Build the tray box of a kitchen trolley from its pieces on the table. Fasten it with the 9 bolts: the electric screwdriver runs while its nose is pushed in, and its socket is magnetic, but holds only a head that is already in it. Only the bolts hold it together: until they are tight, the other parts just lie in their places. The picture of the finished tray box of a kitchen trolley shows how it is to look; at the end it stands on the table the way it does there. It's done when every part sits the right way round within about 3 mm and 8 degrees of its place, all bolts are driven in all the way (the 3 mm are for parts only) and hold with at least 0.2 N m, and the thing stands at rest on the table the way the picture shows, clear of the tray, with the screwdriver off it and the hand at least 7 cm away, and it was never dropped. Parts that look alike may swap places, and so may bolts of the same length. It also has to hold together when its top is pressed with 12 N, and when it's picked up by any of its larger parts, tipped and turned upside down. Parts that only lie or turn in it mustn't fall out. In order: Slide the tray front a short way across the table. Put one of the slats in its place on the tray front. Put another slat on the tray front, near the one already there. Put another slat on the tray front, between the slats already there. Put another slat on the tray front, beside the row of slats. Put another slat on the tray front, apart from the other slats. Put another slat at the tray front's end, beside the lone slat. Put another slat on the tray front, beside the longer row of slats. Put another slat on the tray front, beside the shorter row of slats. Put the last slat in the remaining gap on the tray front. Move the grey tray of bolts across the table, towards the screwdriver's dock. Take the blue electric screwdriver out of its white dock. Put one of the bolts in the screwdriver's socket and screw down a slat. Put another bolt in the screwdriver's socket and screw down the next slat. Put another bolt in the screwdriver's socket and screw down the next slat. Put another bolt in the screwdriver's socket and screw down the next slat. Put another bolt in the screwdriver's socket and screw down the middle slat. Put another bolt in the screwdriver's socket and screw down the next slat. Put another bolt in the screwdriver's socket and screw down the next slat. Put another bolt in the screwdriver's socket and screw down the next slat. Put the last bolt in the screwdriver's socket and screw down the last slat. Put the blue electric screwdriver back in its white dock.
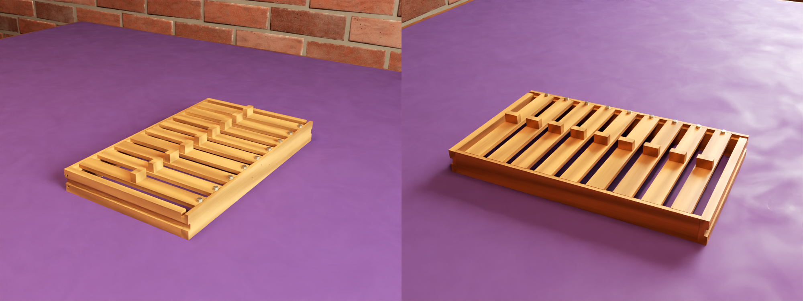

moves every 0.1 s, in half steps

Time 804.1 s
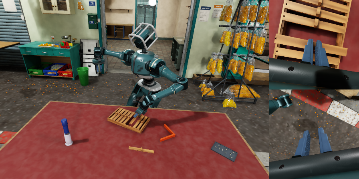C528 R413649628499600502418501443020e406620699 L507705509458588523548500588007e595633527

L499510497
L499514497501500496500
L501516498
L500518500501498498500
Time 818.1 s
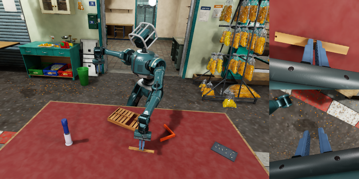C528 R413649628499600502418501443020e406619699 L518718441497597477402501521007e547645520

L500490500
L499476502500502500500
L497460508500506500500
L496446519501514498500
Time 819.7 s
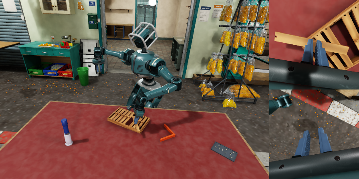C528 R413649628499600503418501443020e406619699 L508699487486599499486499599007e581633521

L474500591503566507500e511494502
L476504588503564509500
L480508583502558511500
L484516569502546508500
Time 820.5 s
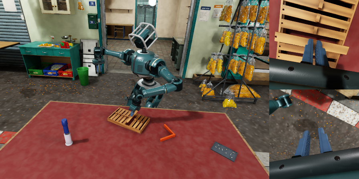C528 R413649628499600502418501443020e406619699 L501704512479597512549500587007e583634522

hold
hold
hold
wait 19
L500502500
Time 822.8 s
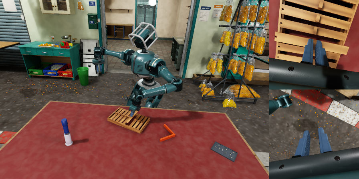C528 R413649628499600502418501443020e406619699 L501704512479597512548500588007e583634522

L501504498
L501510498502500501500
L501514498
L500516500502500501500
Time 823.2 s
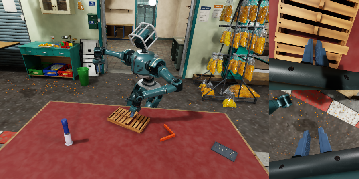C528 R413649628499600502418501443020e406619699 L501707512479597512548499588007e583635522

L500516500503500499500
L500516500
L500514500
L500508500
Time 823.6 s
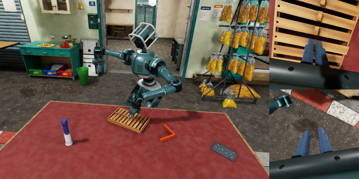C528 R413649628499600502418501443020e406619699 L501710512479597514548498588007e582636522

L500504500
hold
hold
L499500497
L499502497
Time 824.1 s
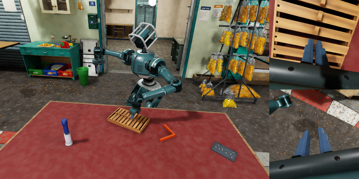C528 R413649628499600502418501443020e406619699 L501710512479597514548498588007e582636522

hold
L498504499499500502500
L498506499496500502500
L499506497495500504500
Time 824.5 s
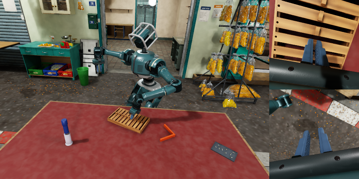C528 R413649628499600502418501443020e406619699 L501711512478597512548500588007e582636522

L499506497496500502500
hold
hold
hold
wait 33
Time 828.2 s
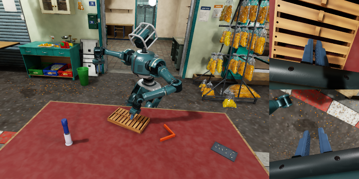C528 R413649628499600502418501443020e406619699 L501711511478597511548501587007e582636522

L498504499500500500514
hold
hold
hold
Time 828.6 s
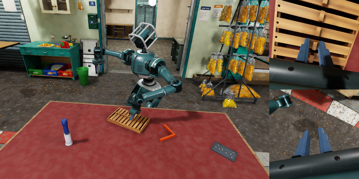C528 R413649628499600502418501443020e406619699 L500712511478597511548501587021e582636522

L502498501
L502494501
L500484500
L500472500
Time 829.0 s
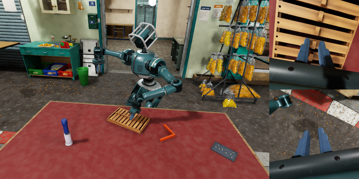C528 R413649628499600502418501443020e406619699 L501710511478597511549501587021e583636522

L501460498
L500454500
L499454502
L499464502
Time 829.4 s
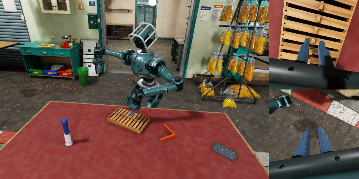C528 R413649628499600502418501443020e406619699 L500700511477597511548502588021e584634522

L500480500
L500492500
hold
hold
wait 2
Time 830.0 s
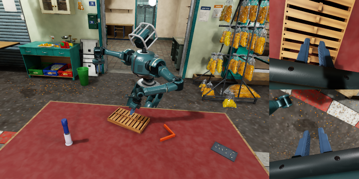C528 R413649628499600502418501443020e406619699 L501698511477597511548501587021e585633522

B499501500
B496504500
B491509500
B486513500
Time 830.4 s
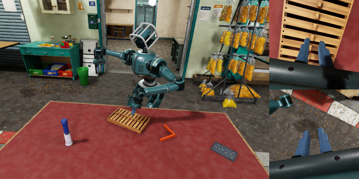C528 R417649628499600502418501443020e409619699 L504698511478597511548501587021e587633522

B482518500
B478522500
L501500498 B474526500
B471528501
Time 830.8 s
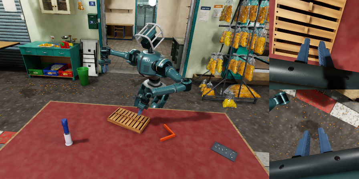C528 R431649627499600502418501443020e422619698 L518698510478597511548501587021e600633521

B468531501
B465534500
B463536500
B462537500
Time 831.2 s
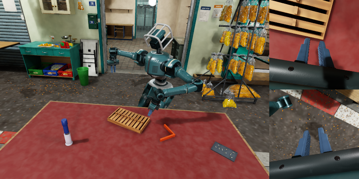C528 R452649626499600502418501443020e442619697 L540698509477597511548501588021e621633521

B462538500
B461538500
B461538501
B462537501
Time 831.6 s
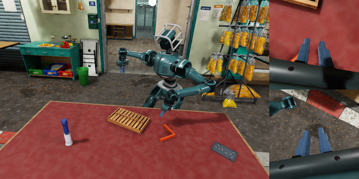C528 R476649625499600502418501443020e466619695 L563698508477597511548501588021e644633520

B464535500
B467533500
B469530500
B472528500
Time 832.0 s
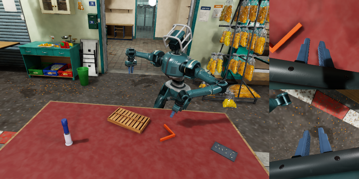C528 R495649624499600503418501443020e486619694 L583698507477597511548501588021e665633519

B475524500
B479521500
B483516500
B488512500
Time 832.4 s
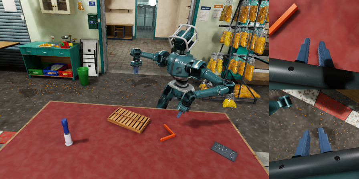C528 R507649623499600503418501443020e499619694 L595698507477597511548501588021e678633518

B493507500
B497503500
hold
hold
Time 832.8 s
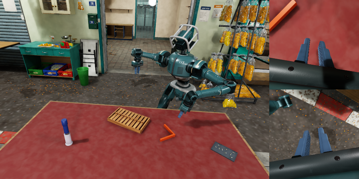C528 R509649623499600502418501443020e502619694 L597698507477597511548501588021e681633518

hold
hold
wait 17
L505500496500500500540
L513500487498502499540
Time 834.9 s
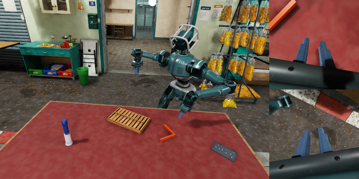C528 R509649623499600502418501443020e502619694 L597698506478597511548502587029e681633518

L526502472498504496540
L540504455496504495540
L552506441496506495540
L562506433495508494540
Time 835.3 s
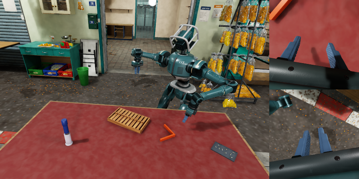C528 R509649623499600502418501443020e502619694 L607699495481598509552502585065e684633519

L567506430493508493540
L567506427494508491540
L568506425496508492532
L570506426493508493500
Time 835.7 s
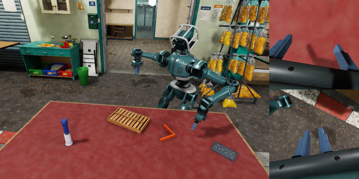C528 R509649623499600502418501443020e502619694 L621700480487599506557502582101e687632521

L570506429493508493500
L570508429494508491500
L570510429494508491500
L570510429494508491500
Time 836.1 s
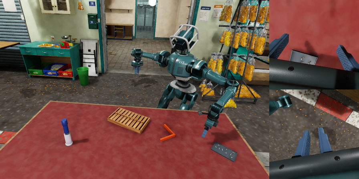C528 R509649623499600502418501443020e502619694 L636702464493600502562502578110e687633521

L570508426496508492500e480498491
L568508428496508492500
L566506431494508491500
L559508438494506491500
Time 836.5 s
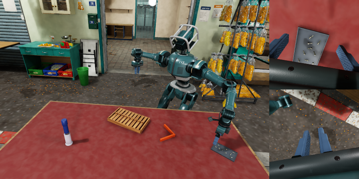C528 R509649623499600502418501443020e502619694 L651703449499600500567501574110e682633518

L545506448495506494500
L531504465
L518502481
hold
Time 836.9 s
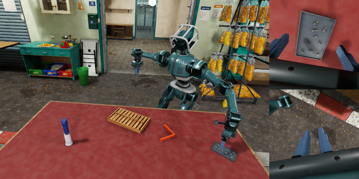C528 R509649623499600502418501443020e502619694 L657704443501600498569501573110e675635516

L498500499498502499500
hold
hold
hold
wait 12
